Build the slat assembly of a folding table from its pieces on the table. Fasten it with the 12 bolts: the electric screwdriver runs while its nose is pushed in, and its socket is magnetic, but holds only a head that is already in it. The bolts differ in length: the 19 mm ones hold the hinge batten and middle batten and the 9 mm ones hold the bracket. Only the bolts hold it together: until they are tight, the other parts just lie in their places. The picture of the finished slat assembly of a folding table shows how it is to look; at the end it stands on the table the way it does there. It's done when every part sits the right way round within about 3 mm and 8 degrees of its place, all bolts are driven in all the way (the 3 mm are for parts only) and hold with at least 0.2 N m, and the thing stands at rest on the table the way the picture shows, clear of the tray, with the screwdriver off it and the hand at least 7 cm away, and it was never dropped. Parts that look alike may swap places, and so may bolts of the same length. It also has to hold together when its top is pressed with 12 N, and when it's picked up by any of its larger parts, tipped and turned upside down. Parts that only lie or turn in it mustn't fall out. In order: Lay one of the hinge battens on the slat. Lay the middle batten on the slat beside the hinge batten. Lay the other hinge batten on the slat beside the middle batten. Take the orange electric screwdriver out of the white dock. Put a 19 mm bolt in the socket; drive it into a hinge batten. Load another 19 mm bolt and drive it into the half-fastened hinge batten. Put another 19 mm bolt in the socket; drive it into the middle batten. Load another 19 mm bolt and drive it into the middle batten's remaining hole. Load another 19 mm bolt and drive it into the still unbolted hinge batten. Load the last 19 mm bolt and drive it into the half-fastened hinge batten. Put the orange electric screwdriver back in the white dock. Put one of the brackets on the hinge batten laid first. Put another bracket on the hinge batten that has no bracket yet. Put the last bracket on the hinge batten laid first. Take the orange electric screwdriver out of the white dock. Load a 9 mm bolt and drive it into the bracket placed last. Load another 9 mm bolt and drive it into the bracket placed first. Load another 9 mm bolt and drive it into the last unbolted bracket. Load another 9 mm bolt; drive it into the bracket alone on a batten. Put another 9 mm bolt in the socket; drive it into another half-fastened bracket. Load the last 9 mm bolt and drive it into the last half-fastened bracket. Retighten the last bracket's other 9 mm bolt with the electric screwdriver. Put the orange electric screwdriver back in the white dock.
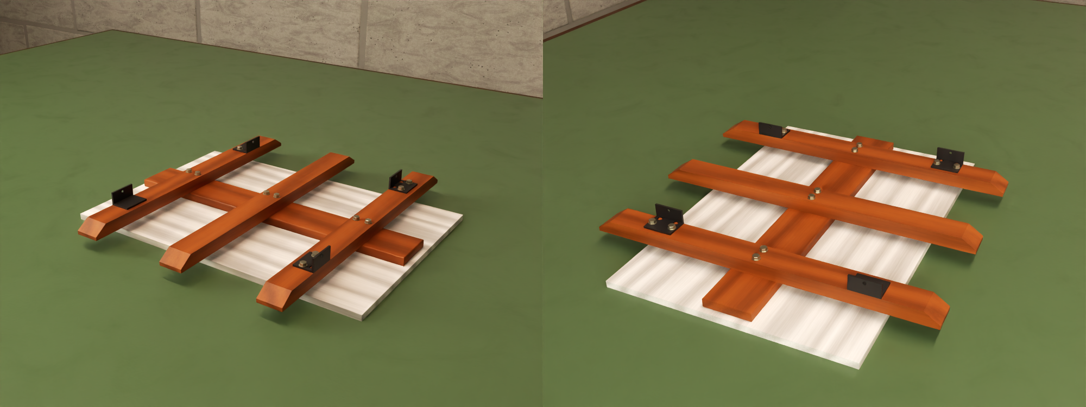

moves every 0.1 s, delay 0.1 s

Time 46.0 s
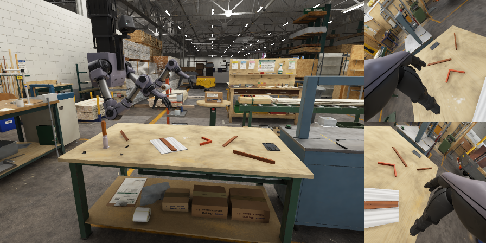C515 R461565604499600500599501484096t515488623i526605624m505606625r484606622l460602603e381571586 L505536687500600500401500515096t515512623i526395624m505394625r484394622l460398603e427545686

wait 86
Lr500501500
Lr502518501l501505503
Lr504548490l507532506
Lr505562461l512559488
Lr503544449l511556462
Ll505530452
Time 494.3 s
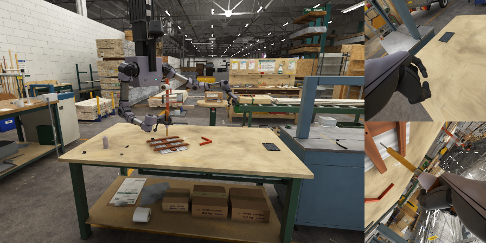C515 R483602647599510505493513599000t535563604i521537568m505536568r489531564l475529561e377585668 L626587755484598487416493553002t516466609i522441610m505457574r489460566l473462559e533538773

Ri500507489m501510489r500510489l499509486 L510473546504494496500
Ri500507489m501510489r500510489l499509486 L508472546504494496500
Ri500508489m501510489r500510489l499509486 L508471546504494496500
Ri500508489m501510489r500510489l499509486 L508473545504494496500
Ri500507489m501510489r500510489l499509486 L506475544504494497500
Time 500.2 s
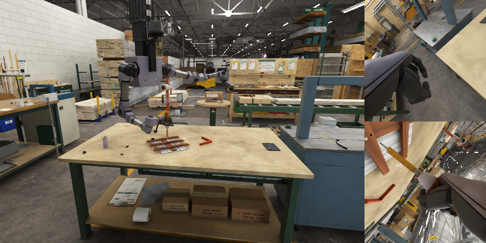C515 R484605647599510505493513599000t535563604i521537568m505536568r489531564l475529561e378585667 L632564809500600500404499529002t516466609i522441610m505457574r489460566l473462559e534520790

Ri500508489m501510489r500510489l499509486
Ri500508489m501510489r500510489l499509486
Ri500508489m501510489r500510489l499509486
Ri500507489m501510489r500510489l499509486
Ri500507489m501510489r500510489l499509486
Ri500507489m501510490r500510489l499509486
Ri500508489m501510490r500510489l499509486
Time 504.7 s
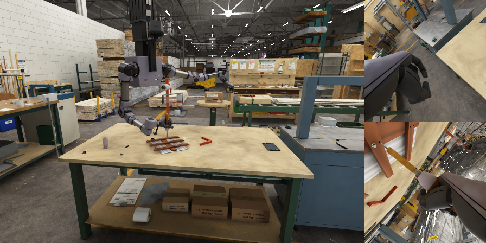C515 R483609647599510505493513599000t535563604i521537568m505536568r489531564l475530561e378585667 L632564809500600500404499529002t516466609i522441610m505457574r489460566l473462559e534520790

R501503499i500507489m501510490r500510489l499509486
R500499500i500507489m501510490r500510489l499509486
Ri500507489m501510489r500510489l499509486
Ri500508489m501510489r500510489l499509486
Ri500508489m501510489r500510489l499509486
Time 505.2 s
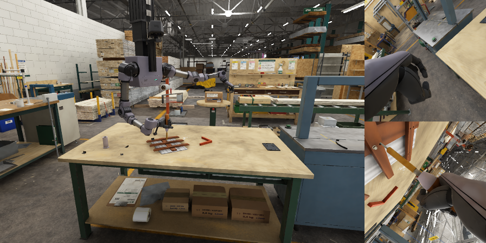C515 R483609647599511505493513599000t535563604i521537568m505536568r489531564l475530561e377585667 L632564809500600501404499529002t516466609i522441610m505457574r489460566l473462559e534520790

Ri500508489m501510489r500510489l499509486
Ri500507489m501510490r500510489l499509486
Ri500507489m501510490r500510489l499509486
Ri500508489m501510490r500510489l499509486
Ri500508489m501510489r500510489l499509486
Ri500508489m501510489r500510489l499509486
Ri500507489m501510489r500510489l499509486
Ri500507489m501510489r500510489l499509486
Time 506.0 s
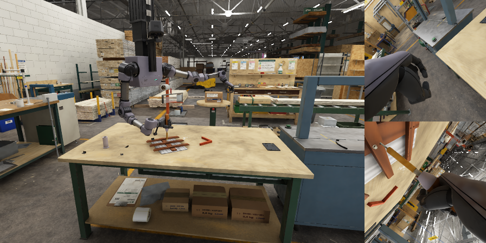C515 R483609647599510505493513599000t535563604i521537568m505536568r489531564l475530561e377585667 L632564809500600500404499529002t516466609i522441610m505457574r489460566l473462559e534520790

Ri500508489m501510489r500510489l499509486
Ri500508489m501510490r500510489l499509486
Ri500508489m501510490r500510489l499509486
Ri500507489m501510490r500510489l499509486
Ri500507489m501510489r500510489l499509486
Ri500507489m501510489r500510489l499509486
Ri500508489m501510489r500510489l499509486
Ri500508489m501510489r500510489l499509486
Ri500508489m501510490r500510489l499509486
Ri500507489m501510490r500510489l499509486
Ri500507489m501510490r500510489l499509486
Ri500508489m501510489r500510489l499509486
Ri500508489m501510489r500510489l499509486
Ri500508489m501510489r500510489l499509486
Ri500507489m501510489r500510489l499509486
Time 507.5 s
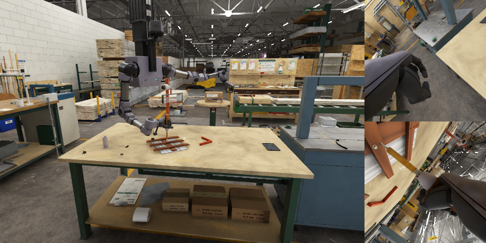C515 R483609647599510505493513599000t535563604i521537568m505536568r489531564l475530561e377585667 L632564809500600500404499529002t516466609i522441610m505457574r489460566l473462559e534520790

Ri500507489m501510489r500510489l499509486
Ri500508489m501510490r500510489l499509487
Ri500508489m501510490r500510489l499509487
Ri500508489m501510490r500510489l499509486
Ri500507489m501510489r500510489l499509486
Ri500507489m501510489r500510489l499509486
Ri500507489m501510489r500510489l499509486
Ri500507489m501510489r500510489l499509486
Ri500508489m501510489r500510489l499509486
Ri500508489m501510489r500510489l499509486
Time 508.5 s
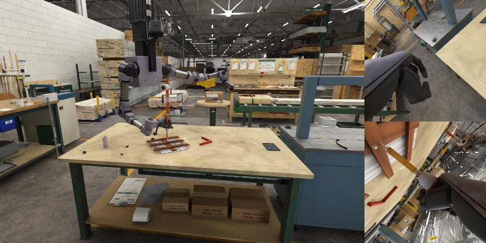C515 R483609647599510505493513599000t535563604i521537568m505536568r489532564l475530562e377585667 L632564809500600500404499529002t516466609i522441610m505457574r489460566l473462559e534520790

Ri500507489m501510489r500510489l499509486
Ri500507489m501510489r500510489l499509486
Ri500507489m501510489r500510488l499509486
Ri500507489m501510489r500510488l499509486
Ri500508489m501510489r500510488l499509486
Ri500508489m501510489r500510489l499509486
Ri500507489m501510489r500510489l499509486
Ri500507489m501510489r500510489l499509486
R500501500i500507489m501510489r500510489l499509486
Ri500508489m501510489r500510489l499509486
R501501500i500508489m501510489r500510489l499509486
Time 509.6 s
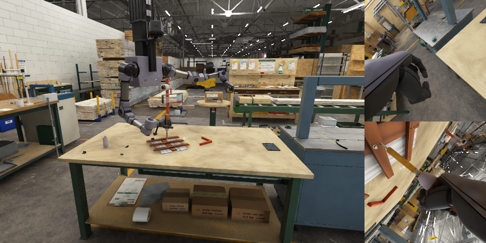C515 R483609647599510505493513599000t535563604i521537568m505536568r489532564l475530562e377585667 L632564809500600500404499529002t516466609i522441610m505457574r489460566l473462559e534520790

Ri500507489m501510489r500510488l499509486
Ri500507489m501510490r500510488l499509486
R501500500i500507489m501510490r500510488l499509486
Ri500508489m501510489r500510489l499509486
R501500500i500508489m501510489r500510489l499509486
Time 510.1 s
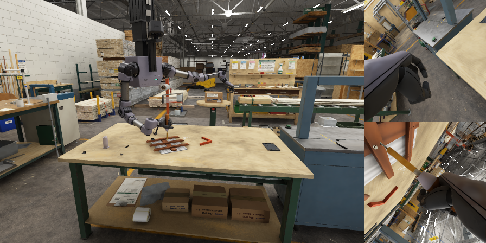C515 R483610647599511505493513599000t535563604i521537568m505536569r489532564l475530562e378585667 L632564809500600500404499529002t516466609i522441610m505457574r489460566l473462559e534520790

R501500500i500507489m501510489r500510489l499509486
R501499501i500507489m501510489r500510489l499509486
R500499501i500507489m501510489r500510489l499509486
R499499500i500508489m501510489r500510488l499509485
R499500499i500508489m501510489r500510488l499509485
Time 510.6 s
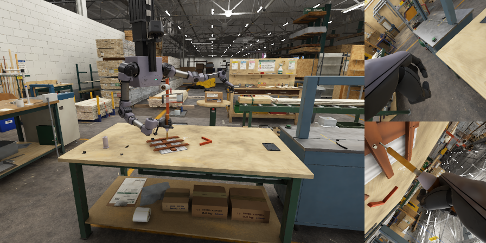C515 R483609647599511505493513599000t535563604i521537568m505536568r489532564l475530562e378585667 L632564809500600501404499529002t516466609i522441610m505457574r489460566l473462559e534520790

R500500498i500507489m501510490r500510489l499509485
Ri500507489m501510490r500510489l499509486
R501500499i500508489m501510490r500510489l499509486
R500501500i500508489m501510489r500510489l499509486
Ri500507489m501510489r500510489l499509486
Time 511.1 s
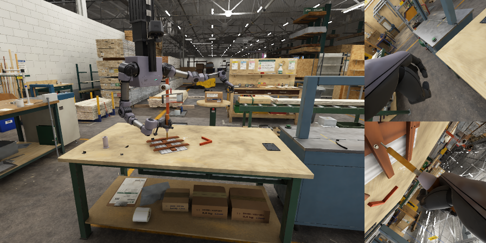C515 R483610646599510505493513599000t535563604i521537568m505536568r489531564l475530561e378585667 L632564809500600500404499529002t516466609i522441610m505457574r489460566l473462559e534520790

R500501500i500507489m501510489r500510489l499509486
Ri500507489m501510490r500510489l499509486
R500501500i500508489m501510490r500510489l499509486
Ri500508489m501510490r500510489l499509486
Ri500507489m501510489r500510489l499509486
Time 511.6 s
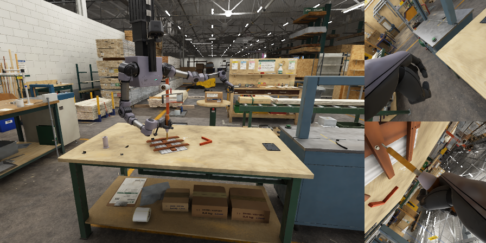C515 R483610647599510505494513599000t535563604i521537568m505536569r489532564l475530561e378585667 L632564809500600500404499529002t516466609i522441610m505457574r489460566l473462559e534520790

R500500500i500507489m501510489r500510489l499509486
Ri500507489m501510489r500510489l499509486
Ri500508489m501510489r500510489l499509486
Ri500508489m501510490r500510489l499509486
Ri500508489m501510490r500510489l499509486
Ri500507489m501510490r500510489l499509486
Ri500507489m501510489r500510489l499509486
Ri500507489m501510489r500510489l499509486
Ri500508489m501510489r500510489l499509486
Ri500508489m501510489r500510489l499509486
Ri500508489m501510490r500510489l499509486
Ri500507489m501510490r500510489l499509486
Ri500507489m501510490r500510489l499509486
Ri500507489m501510489r500510489l499509486
Ri500508489m501510489r500510489l499509486
Ri500508489m501510489r500510489l499509486
Ri500508489m501510489r500510489l499509486
Ri500507489m501510490r500510489l499509486
Ri500507489m501510490r500510489l499509486
R501501500i500508489m501510490r500510489l499509486
R501504500i500508489m501510489r500510489l499509486
R500505500i500508489m501510489r500510489l499509486
R500505499i500507489m501510489r500510489l499509486
R500505499i500507489m501510490r500510489l499509486
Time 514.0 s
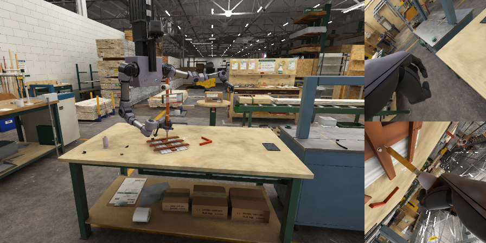C515 R483612647599510505493513599000t535563604i521537568m505536568r489532564l475530561e378585667 L632564809500600500404499529002t516466609i522441610m505457574r489460566l473462559e534520790

R500505500i500507489m501510490r500510489l499509486
R500505500i500508489m501510490r500510489l499509486
R500504500499500500500i500508489m501510489r500510489l499509486
Ri500507489m501510489r500510489l499509486
Ri500507489m501510489r500510489l499509485
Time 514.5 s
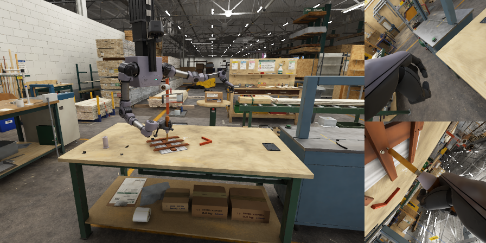C515 R483613646599511505494512599000t535563604i521537568m505536568r489532564l475530561e379585667 L632564809500600500404499529002t516466609i522441610m505457574r489460566l473462559e534520790

R499503500i500507489m501510489r500510489l499509486
R499504500i500507489m501510490r500510489l499509486
Ri500507489m501510490r500510489l499509486
Ri500507489m501510490r500510489l499509486
Ri500507489m501510489r500510489l499509486
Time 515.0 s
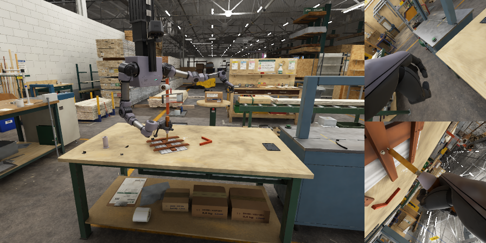C515 R484614647599512505494512599000t535563604i521537568m505536568r489532564l475530561e379585667 L632564809500600500404499529002t516466609i522441610m505457574r489460566l473462559e534520790

Ri500507489m501510489r500510489l499509486
R499504500i500507489m501510489r500510489l499509486
Ri500507489m501510489r500510489l499509486
Ri500507489m501510489r500510489l499509486
Ri500507489m501510489r500510489l499509486
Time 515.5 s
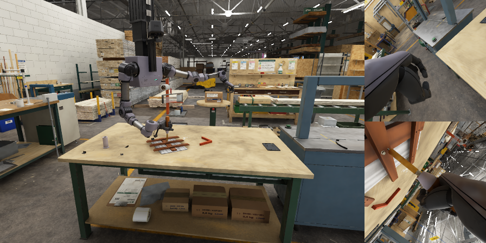C515 R484614647599512505494512599000t535563604i521537568m505536568r489532564l475530561e379585667 L632564809500600500404499529002t516466609i522441610m505457574r489460566l473462559e534520790

Ri500507489m501510490r500510489l499509486
Ri500507489m501510490r500510489l499509486
R499504500i500507489m501510490r500510489l499509486
Ri500507489m501510489r500510489l499509486
Ri500507489m501510489r500510489l499509486
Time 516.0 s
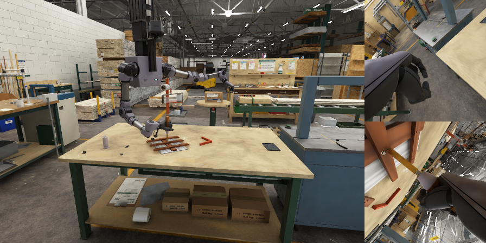C515 R484614647599512505494512599000t535563604i521537568m505536569r489532564l475530561e379585667 L632564809500600500404499529002t516466609i522441610m505457574r489460566l473462559e534520790

Ri500507489m501510489r500510489l499509486
R499504500i500507489m501510489r500510489l499509486
Ri500507489m501510489r500510489l499509486
Ri500507489m501510489r500510489l499509486
Ri500507489m501510490r500510489l499509486
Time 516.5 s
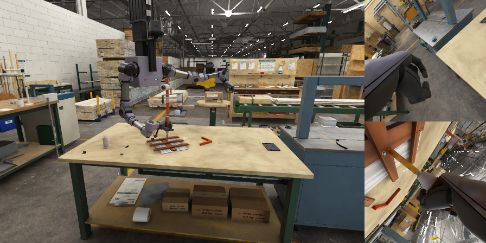C515 R484614647599512505494512599000t535563604i521537568m505536568r489532564l475530561e379585667 L632564809500600500404499529002t516466609i522441610m505457574r489460566l473462559e534520790

Ri500507489m501510490r500510489l499509486
R499504500i500507489m501510490r500510489l499509486
Ri500507489m501510489r500510489l499509486
Ri500507489m501510489r500510489l499509486
Ri500507489m501510489r500510489l499509486
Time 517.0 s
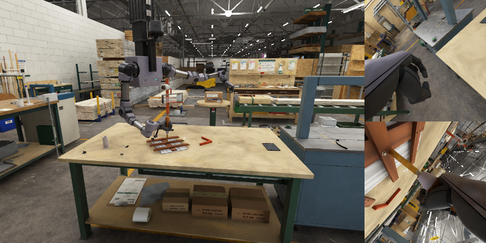C515 R484615647599512505494512599000t535563604i521537568m505536568r489532564l475530561e379585667 L632564809500600500404499529002t516466609i522441610m505457574r489460566l473462559e534520790

Ri500507489m501510489r500510489l499509486
R499504500i500507489m501510490r500510489l499509486
Ri500507489m501510490r500510489l499509486
Ri500507489m501510490r500510489l499509486
Ri500507489m501510489r500510489l499509486
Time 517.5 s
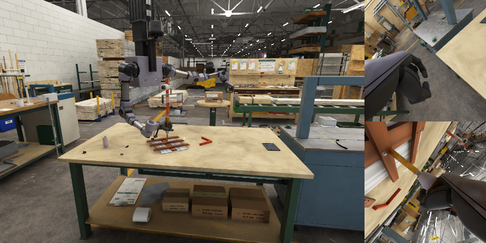C515 R484615647599512505494512599000t535563604i521537568m505536568r489532564l475530561e379585667 L632564809500600500404499529002t516466609i522441610m505457574r489460566l473462559e534520790

R499504500i500507489m501510489r500510489l499509486
Ri500507489m501510489r500510489l499509486
Ri500507489m501510489r500510489l499509486
Ri500507489m501510490r500510489l499509486
Ri500507489m501510490r500510489l499509486
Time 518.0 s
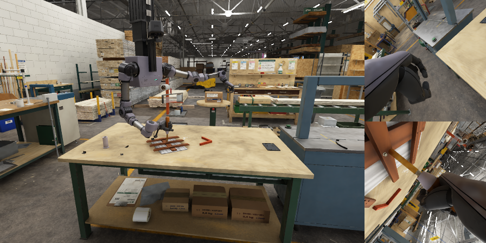C515 R484615647599512505494512599000t535563604i521537568m505536568r489532564l475530561e379585667 L632564809500600500404499529002t516466609i522441610m505457574r489460566l473462559e534520790

R499504500i500507489m501510490r500510489l499509486
Ri500507489m501510489r500510489l499509486
Ri500507489m501510489r500510489l499509486
Ri500507489m501510489r500510489l499509486
Ri500507489m501510489r500510489l499509486
